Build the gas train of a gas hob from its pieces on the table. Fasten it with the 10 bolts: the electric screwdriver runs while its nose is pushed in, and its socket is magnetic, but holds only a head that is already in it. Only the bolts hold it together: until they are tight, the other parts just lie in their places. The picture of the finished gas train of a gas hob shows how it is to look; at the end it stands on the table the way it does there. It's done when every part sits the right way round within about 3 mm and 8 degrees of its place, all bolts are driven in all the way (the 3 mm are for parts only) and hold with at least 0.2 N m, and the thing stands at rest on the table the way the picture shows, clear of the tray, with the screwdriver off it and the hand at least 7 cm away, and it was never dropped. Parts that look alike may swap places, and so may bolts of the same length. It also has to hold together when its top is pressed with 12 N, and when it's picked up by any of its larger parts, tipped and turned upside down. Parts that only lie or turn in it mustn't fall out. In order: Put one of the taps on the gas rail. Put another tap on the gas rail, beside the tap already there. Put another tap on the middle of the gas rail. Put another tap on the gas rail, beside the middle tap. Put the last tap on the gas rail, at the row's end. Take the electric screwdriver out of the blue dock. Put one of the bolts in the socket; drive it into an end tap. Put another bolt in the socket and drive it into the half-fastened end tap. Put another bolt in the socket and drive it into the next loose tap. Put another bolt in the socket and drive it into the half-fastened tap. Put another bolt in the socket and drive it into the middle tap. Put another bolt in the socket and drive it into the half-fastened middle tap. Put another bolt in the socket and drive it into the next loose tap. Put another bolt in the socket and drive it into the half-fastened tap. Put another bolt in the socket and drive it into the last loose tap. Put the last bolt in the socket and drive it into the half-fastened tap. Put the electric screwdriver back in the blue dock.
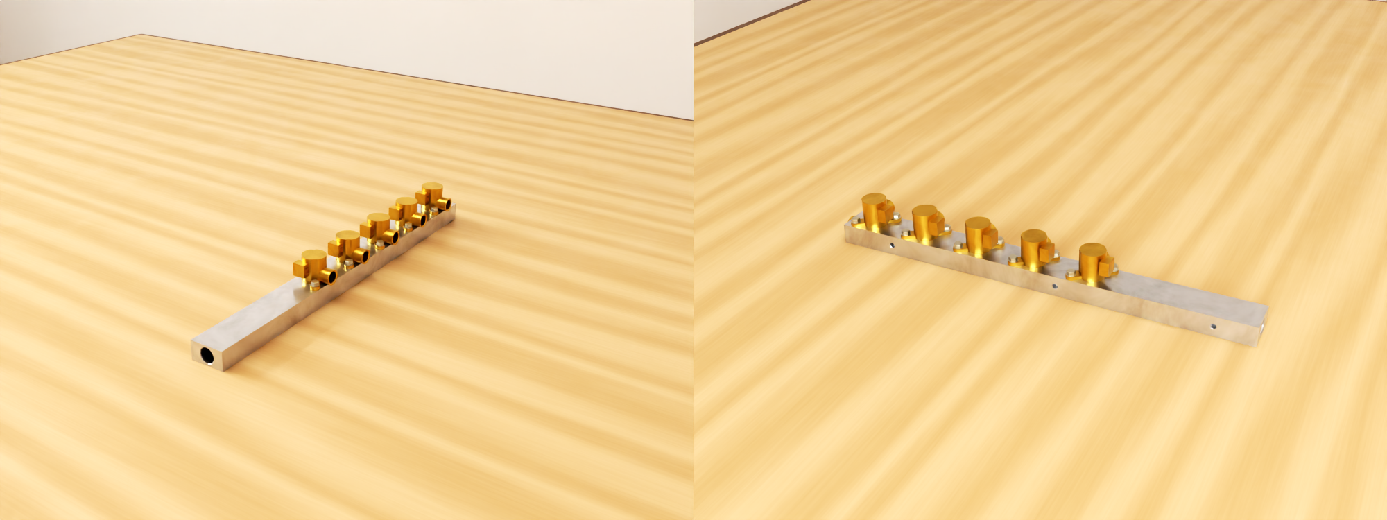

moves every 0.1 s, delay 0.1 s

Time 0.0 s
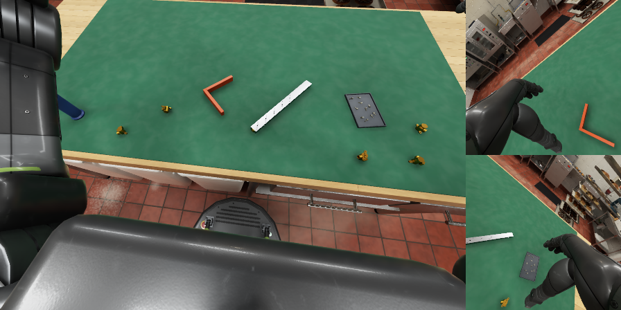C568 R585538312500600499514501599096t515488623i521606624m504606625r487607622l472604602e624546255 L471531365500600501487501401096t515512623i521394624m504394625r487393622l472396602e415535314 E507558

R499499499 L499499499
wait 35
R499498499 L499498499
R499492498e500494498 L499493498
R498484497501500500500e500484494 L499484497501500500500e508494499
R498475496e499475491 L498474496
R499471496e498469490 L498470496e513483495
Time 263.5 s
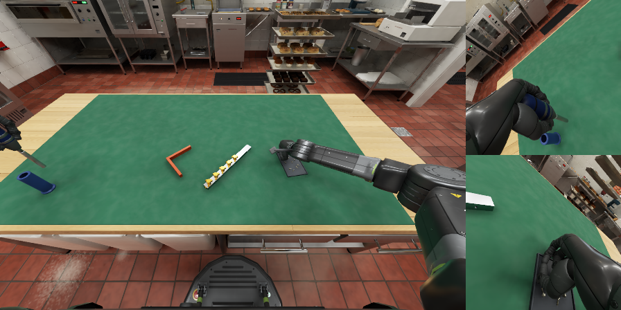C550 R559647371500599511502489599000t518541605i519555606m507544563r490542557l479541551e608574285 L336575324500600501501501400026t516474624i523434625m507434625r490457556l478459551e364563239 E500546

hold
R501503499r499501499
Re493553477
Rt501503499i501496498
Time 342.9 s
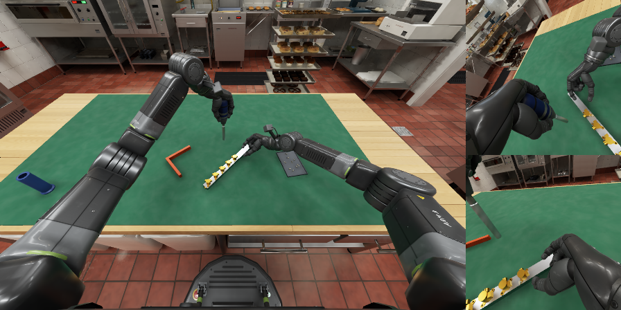C550 R512631368430570486489509599028t515518625i515577626m507543574r490540566l479539560e596581289 L488585372501600501430501429026t515473624i523433625m506432625r490457556l479458551e428574302 E500546

Rt500473499i500527498
Rt501477497i501520496
Rt500487497
hold
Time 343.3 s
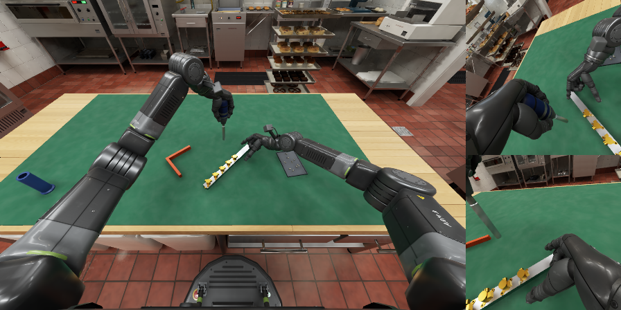C550 R512631368430570486489509599068t515489624i515602625m507543574r490540566l479539560e596581289 L488585372501600501430501429026t515473624i523433625m506432625r490457556l479458551e428574302 E500546

hold
Ri500503499
hold
Ri500503499
hold
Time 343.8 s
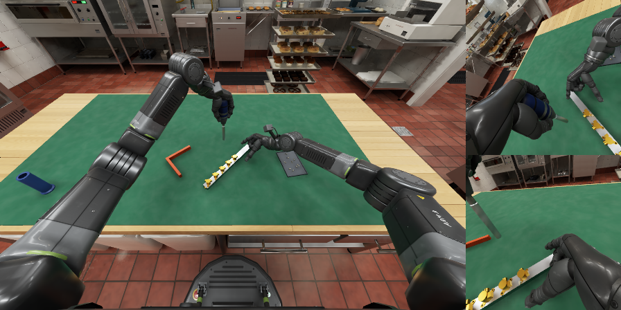C550 R512631368430570486489509599071t515488623i515604624m507543574r490540566l479539560e596581289 L488585372501600501430501429026t515473624i523433625m506432625r490457556l479458551e428574302 E500546

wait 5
R500498499t500507502i500497501
R501495499500501499500t500513501i500492501
R504493498499503498500t500515500i500488501
R510491498498507495500t500511497i500490500
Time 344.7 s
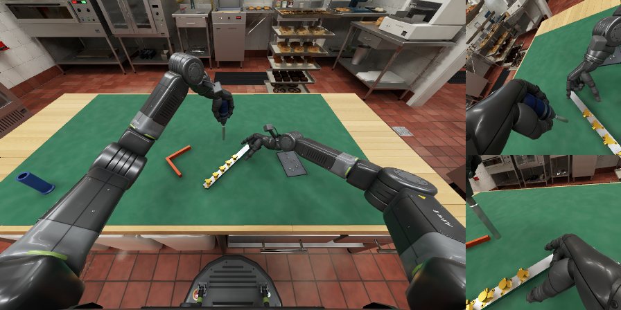C550 R512630368430570486490509599058t515497625i515598626m507543574r490540566l479539560e596581289 L488585372501600501430501429026t515473624i523433625m506432625r490457556l479458551e428574302 E500546

R517492498497511492500t500509493
R525492499496516489500t501511486i500493490
R531495498494520486500t501510485i500489483
R535498498493523484500t501510489i501489484
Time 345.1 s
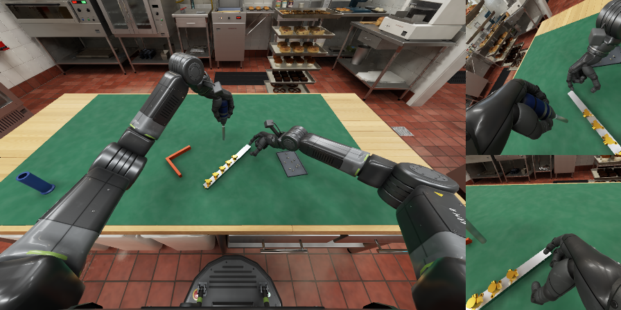C550 R521628368437578495509514599037t516512614i515585621m507543574r490540566l479539560e601576288 L488585372501600501430501429026t515473624i523433625m506432625r490457556l479458551e428574302 E500546

R537500499493525483500t501511495i501490491
R537502499493526482500t501510498i502490497e497490506
R537503500493526481500t501511499i501490499
R537502501493526481500i501488500
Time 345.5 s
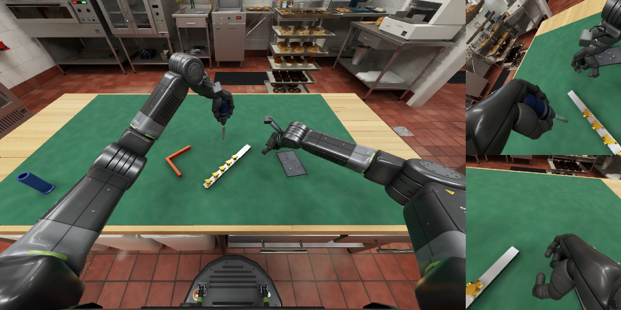C550 R539629369460592506550516585016t517526606i517570608m507543574r490540566l479539560e602571289 L488585372501600501430501429026t515473624i523433625m506432625r490457556l479458551e428574302 E500546

R537503501492526482500t500504500i500493500
R537503500492525482500t500502500i501495500
R535504500492524482500i500499499
R531507500493522484500t500499499i501494498m500500499r500500499l500500499e477497515
